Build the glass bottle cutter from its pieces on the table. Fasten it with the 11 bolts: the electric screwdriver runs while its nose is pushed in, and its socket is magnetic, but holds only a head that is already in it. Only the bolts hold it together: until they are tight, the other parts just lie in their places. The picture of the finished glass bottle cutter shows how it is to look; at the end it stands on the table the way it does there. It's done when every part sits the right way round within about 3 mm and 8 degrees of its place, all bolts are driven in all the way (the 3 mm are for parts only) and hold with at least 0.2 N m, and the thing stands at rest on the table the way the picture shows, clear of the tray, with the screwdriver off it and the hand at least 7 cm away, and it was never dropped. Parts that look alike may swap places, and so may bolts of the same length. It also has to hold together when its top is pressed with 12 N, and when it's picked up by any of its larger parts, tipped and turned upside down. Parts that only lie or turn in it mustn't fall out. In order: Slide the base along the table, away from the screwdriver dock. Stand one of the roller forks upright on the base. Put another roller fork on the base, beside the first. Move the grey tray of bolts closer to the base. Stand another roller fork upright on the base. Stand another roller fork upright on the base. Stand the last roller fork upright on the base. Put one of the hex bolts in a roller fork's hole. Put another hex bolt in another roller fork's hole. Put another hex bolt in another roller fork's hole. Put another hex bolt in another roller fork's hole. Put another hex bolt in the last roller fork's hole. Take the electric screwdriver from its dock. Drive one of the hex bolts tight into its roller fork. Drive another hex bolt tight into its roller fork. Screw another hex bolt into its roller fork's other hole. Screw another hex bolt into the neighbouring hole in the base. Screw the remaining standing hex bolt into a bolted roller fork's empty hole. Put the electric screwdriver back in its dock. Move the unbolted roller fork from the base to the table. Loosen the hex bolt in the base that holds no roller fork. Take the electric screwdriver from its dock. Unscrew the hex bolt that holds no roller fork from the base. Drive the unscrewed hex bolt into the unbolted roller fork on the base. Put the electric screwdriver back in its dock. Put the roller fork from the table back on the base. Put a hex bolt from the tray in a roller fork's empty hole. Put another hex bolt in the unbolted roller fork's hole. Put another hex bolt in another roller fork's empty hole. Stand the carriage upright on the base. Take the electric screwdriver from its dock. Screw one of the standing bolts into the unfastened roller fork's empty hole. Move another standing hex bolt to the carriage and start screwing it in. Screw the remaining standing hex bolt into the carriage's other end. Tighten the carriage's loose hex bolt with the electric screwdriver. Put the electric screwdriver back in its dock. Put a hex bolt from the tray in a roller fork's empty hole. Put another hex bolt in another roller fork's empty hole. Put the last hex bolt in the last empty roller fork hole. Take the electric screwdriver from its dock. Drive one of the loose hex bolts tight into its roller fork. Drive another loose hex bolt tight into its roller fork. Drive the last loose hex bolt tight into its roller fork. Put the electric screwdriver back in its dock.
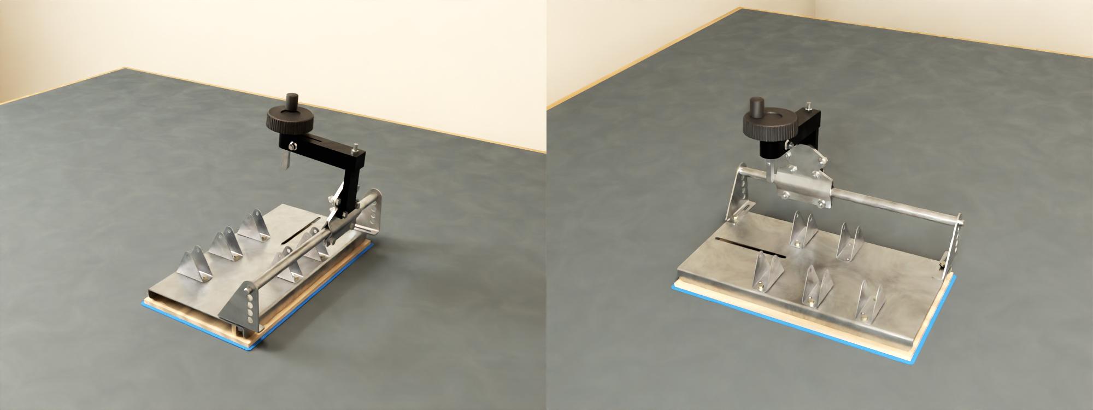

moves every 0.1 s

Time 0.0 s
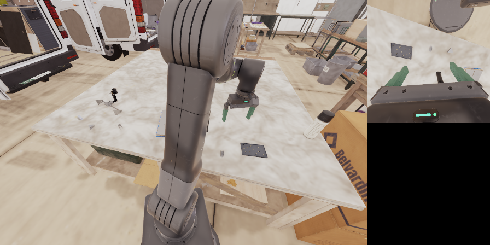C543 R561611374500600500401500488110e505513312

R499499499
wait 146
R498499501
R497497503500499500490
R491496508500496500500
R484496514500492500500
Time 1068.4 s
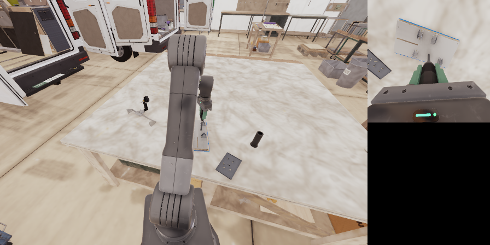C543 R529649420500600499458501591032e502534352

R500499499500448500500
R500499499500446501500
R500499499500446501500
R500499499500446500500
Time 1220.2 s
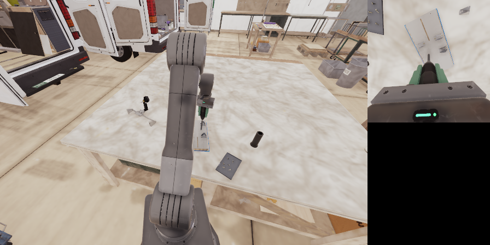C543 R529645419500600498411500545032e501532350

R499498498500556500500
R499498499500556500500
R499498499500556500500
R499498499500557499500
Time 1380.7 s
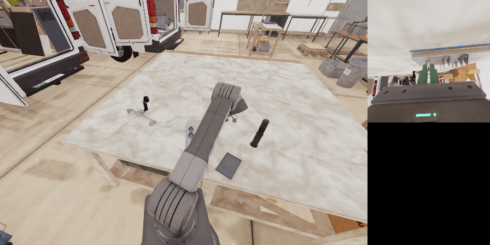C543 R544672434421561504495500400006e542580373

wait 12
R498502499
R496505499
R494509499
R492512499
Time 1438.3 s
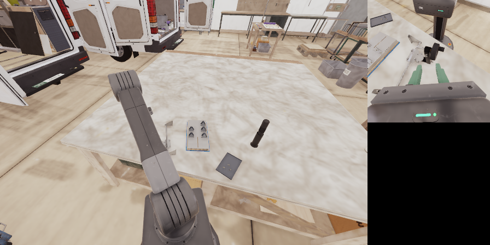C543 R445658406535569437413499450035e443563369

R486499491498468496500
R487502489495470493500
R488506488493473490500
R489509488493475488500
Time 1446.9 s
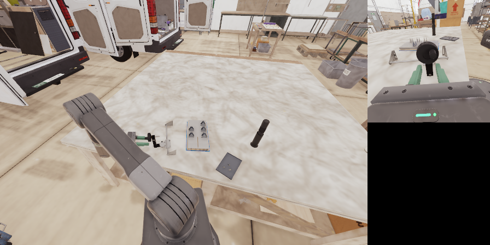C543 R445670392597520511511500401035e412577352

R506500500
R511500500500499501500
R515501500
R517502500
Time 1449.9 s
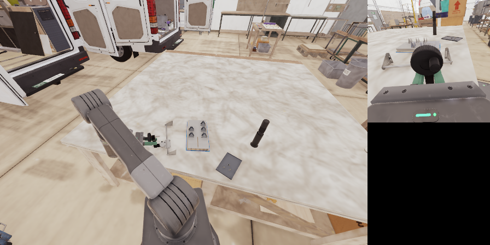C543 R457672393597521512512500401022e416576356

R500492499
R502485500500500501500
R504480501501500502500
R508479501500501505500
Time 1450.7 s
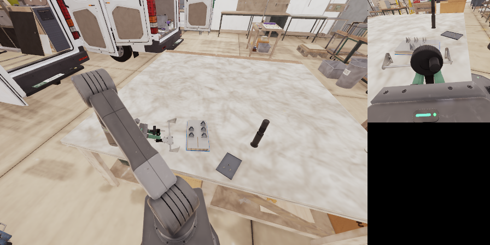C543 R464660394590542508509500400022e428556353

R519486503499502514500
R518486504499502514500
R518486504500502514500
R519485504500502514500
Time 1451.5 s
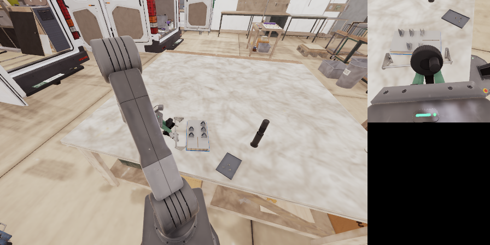C543 R480651398564577503504500400022e456532345

R520487504500502513500
R519488504500502514500
R518489503500502514500
R518489503500502514500
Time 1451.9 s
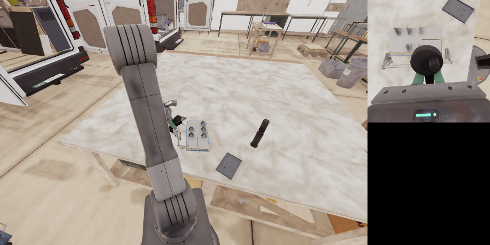C543 R488647399546589501501500400022e468525340

R519488504500502514500
R519489505500502514500
R519490505501502514500
R519491505501502514500
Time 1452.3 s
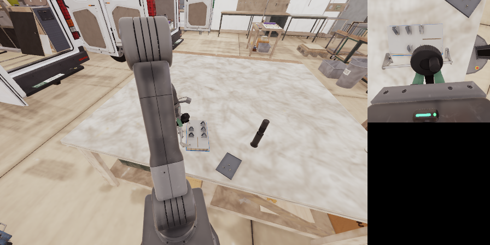C543 R496643401525597500499501400022e478522337

R520491503500502514500
R521490504500502514500
R522490504501502514500
R521492504501502514500
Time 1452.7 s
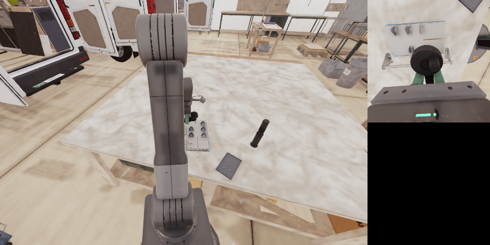C543 R506642402503600500498500400022e488522334

R519494504501502513500
R515499503501501511500
R511505502501501508500
R507510501500501504500
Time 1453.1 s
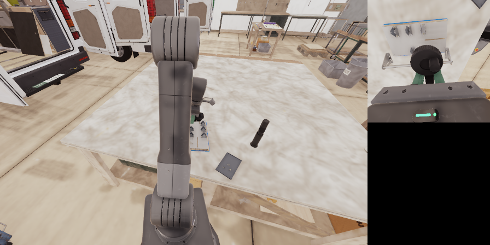C543 R511642403489599501496501400022e495523336

R503513500500500502500
R500512499
R500507499
R500502499
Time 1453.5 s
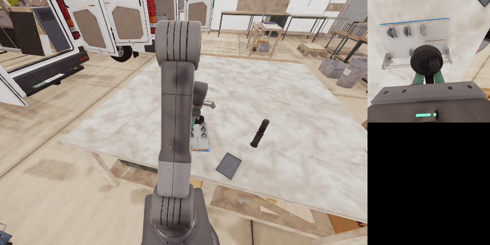C543 R512648403487599501496500400022e497525340

hold
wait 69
R499498499
R499499499500501501500
R498502499
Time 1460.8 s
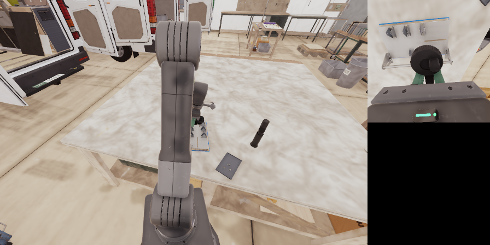C543 R512649403487599501495500400022e497525340

R499504499
R499504499
R499503499
R499501499
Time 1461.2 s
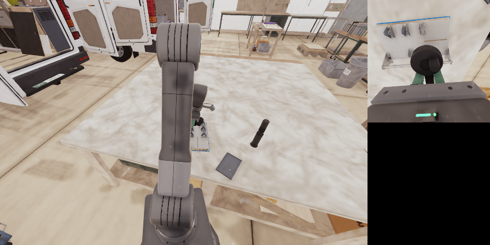C543 R511651403487599501495500400022e497526342

R499500499
hold
hold
hold
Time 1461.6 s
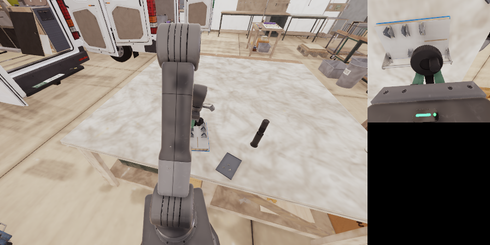C543 R511652403487599501495500400022e497527342

hold
hold
hold
hold
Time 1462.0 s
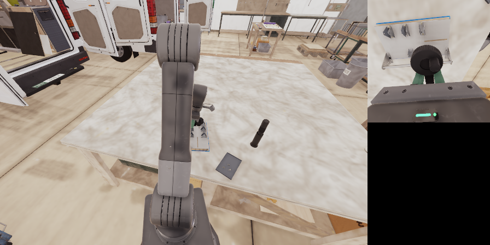C543 R511652403487599501495500400022e497526342

hold
hold
hold
hold
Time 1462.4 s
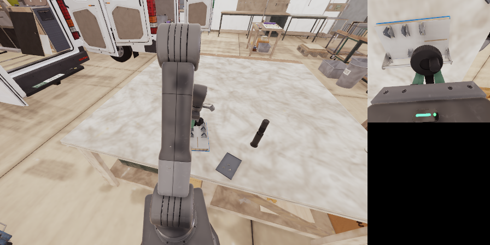C543 R511652403487599501495500400022e497527342

hold
hold
hold
hold
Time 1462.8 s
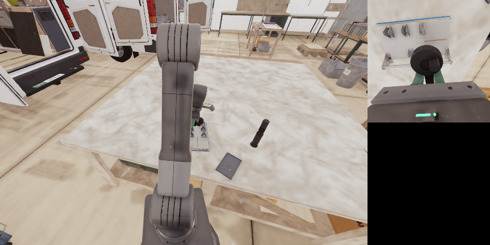C543 R511652403487599501495500400022e497527342

hold
hold
hold
hold
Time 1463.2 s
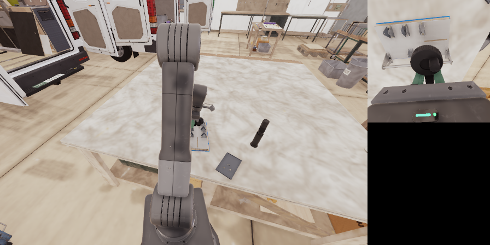C543 R511652403487599501495500400022e497527342

hold
hold
hold
hold
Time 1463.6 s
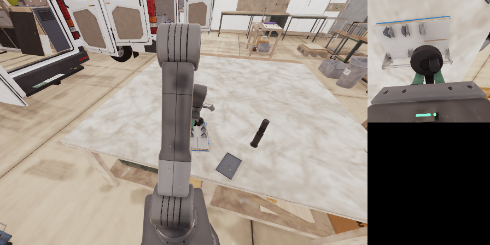C543 R511652403487599501495500400022e497527342

hold
hold
hold
R500500499500500500515
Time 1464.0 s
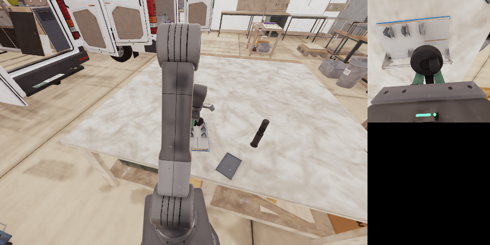C543 R511652403487599501495500400022e497527342

R500500499500500500513
hold
hold
hold
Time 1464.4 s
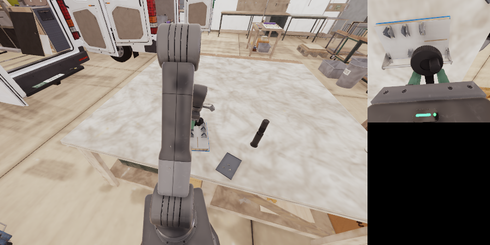C543 R511652404487599500495500400035e497527343

hold
hold
R499498499
hold
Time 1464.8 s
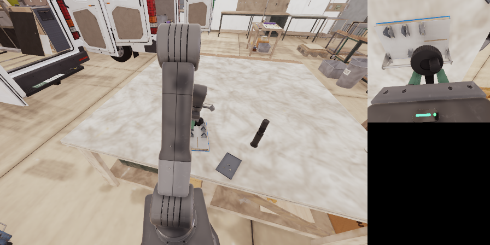C543 R511652404487599500495500400035e497527343

R499497500
R500496499
hold
R501497498
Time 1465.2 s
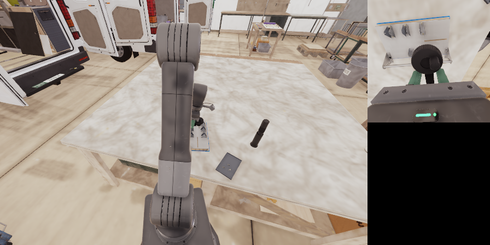C543 R511651404487599500495500400035e497526342

hold
hold
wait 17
R500498499
R500495499
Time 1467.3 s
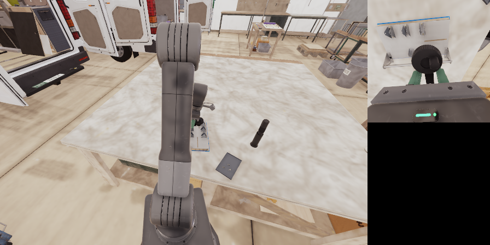C543 R511650404487599500495500400035e497526342

R501490499
R501484499
R502481499
R502485499
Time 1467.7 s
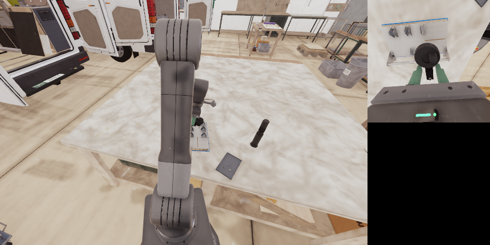C543 R512644404487599501495500400035e497524338

R501490499
hold
hold
hold
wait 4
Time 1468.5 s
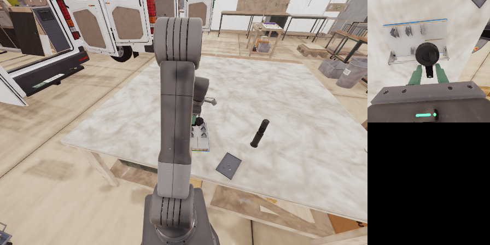C543 R512642404487599500495500400035e497523337

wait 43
R500498499
R499494499500501500500
R499489499500502500519
R500479498500505500500
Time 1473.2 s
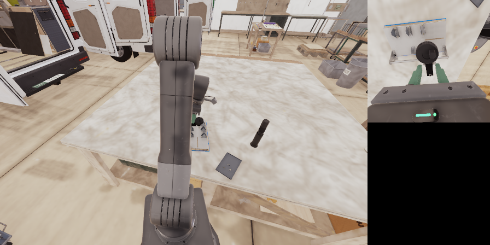C543 R512639404487599501493500400035e496523336

R502468499500508499500
R502458499500511499500
R502452500500514499500
R505453499500515499500
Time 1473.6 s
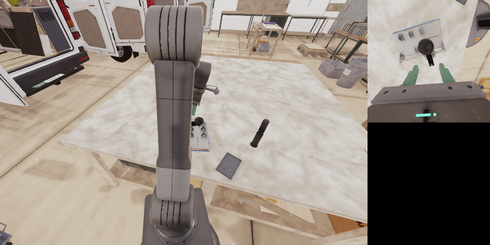C543 R513621404489599503475500403054e495518326

R510459499500516499500
R521471498499516499500
R533482496499516499500
R544491494499516498500
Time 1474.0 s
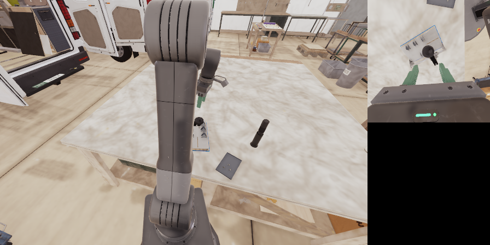C543 R522611403491599505456500410054e497516320

R549496493499516498500
R550499494499515499500
R551500494499515499500
R551500494499516498500
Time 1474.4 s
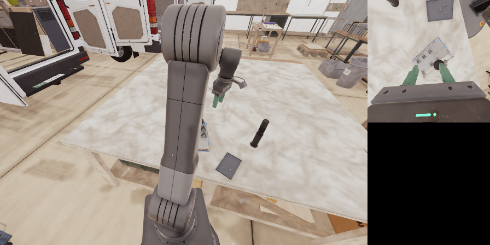C543 R546610400494600505434499425054e504518323

R551499493499516498500
R551499493499516498500
R551499494499516499500
R550500494499516499500
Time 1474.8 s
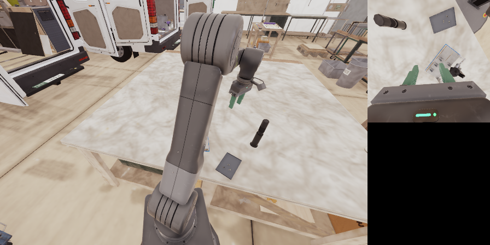C543 R568610398496600504418499443054e513521327

R551499495499516498500
R552499495499516498500
R554500496499516499500
R553500495499516499500
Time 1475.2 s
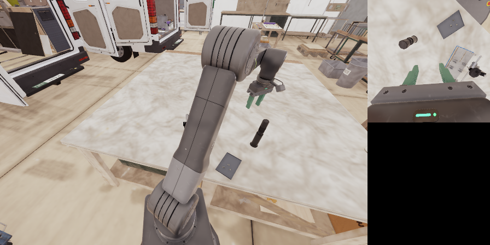C543 R591610396498600503407500464054e524527332

R551499495499515499500
R547501494499515499500
R543507494499516499500
R532518495499516499500
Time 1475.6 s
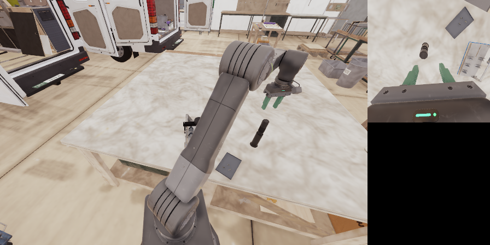C543 R611612394500600502401500487054e537535337

R521528496499515499500
R510532497499512499500
R502531497499509500500
R498522498499506500500
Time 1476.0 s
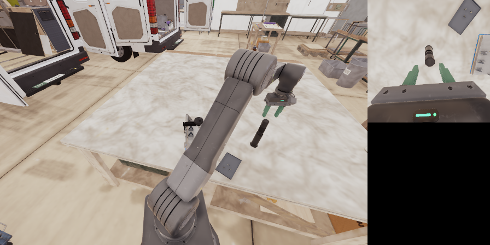C543 R614625392500600500400500503054e542540340

R498512499
R498504500500501499500
hold
hold
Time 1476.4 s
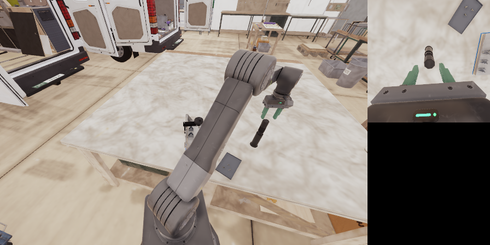C543 R614628393501600500400501505054e542541341

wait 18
R499500499
R499502499
R498507500
R498514500501501500500
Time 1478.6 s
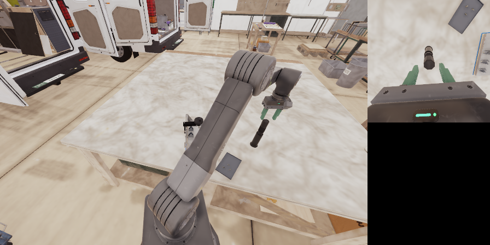C543 R614630393501600500400501505054e542541341

R498521499
R500525498
R500528498
R500530499500500500500
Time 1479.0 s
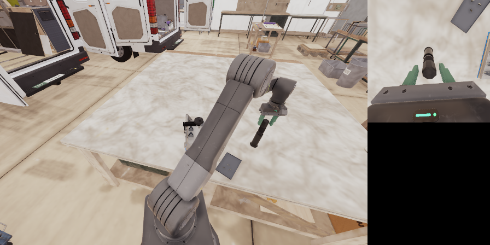C543 R614641393500600500400500506054e544544343

R499529499
R499526499
R498520499
R498514499
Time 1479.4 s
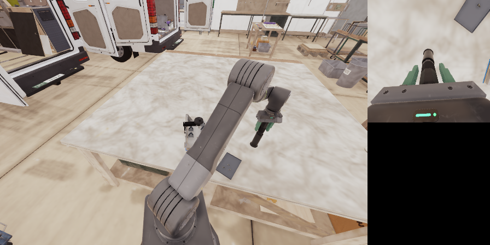C543 R614652393500600500400500506054e547548346

R499507500
R499503500
R499501499
R499500499
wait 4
R499500499500500500460
R499500499500500500460
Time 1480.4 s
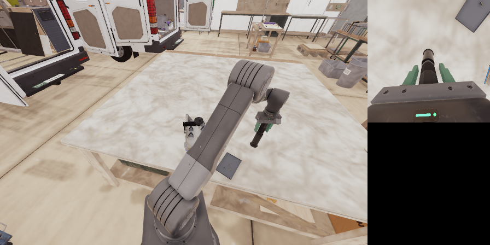C543 R614654393500600500400500506054e547549347

R499500499500500500460
hold
R499500499500500500463
hold
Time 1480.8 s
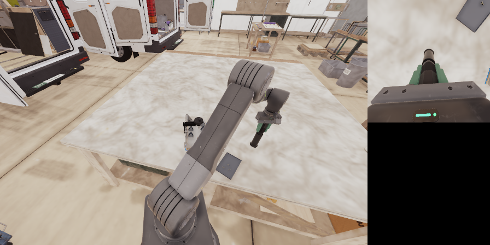C543 R614654393501600500400501506033e547549346

hold
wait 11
R497498499
R497494500
R497485500
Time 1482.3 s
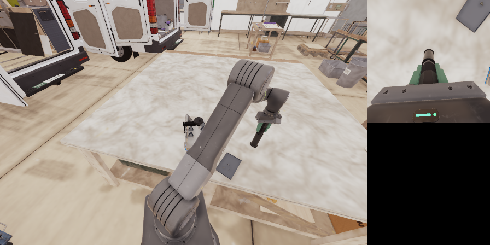C543 R614653393501600500400501506033e547549346

R498475500
R500465499
R500460499
R499459499
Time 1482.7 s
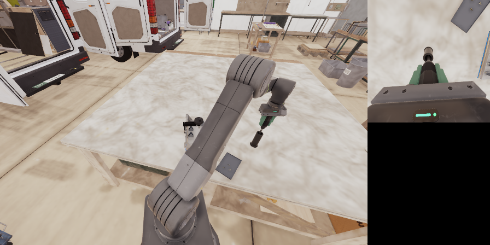C543 R614638393500600500400500506033e544545343

R499461499
R499464498
R499466497
R499473498
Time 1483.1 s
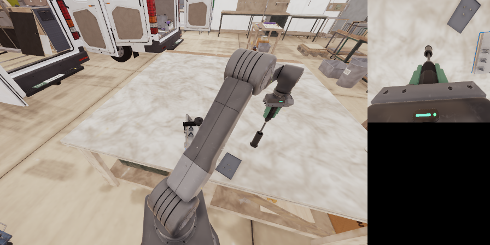C543 R614624393500600500400500506033e542540340

R499481499
R499489500
hold
hold
R499498499
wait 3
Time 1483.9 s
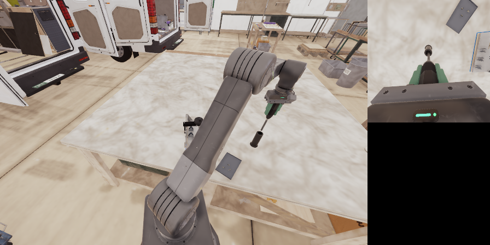C543 R614621393500600500400500506033e541539340

hold
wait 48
R498496499500499500500
R496494501500498500500
R489492505500495500500
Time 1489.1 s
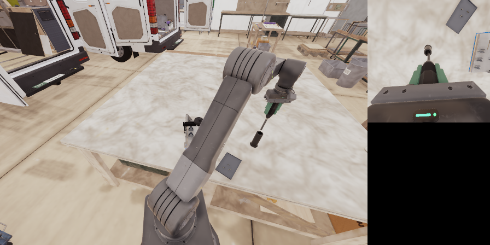C543 R613620393500600500400500505032e540539340

R481492509500491500500
R472494512500486500500
R466496515500482500500
R463497517501480500500
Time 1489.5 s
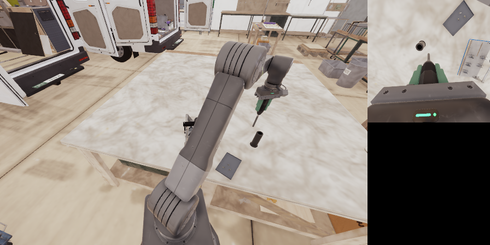C543 R601618400500600500402500481032e534536341

R462498517501479500500
R462501517500479500500
R462504518500479500500
R463506517500480501500
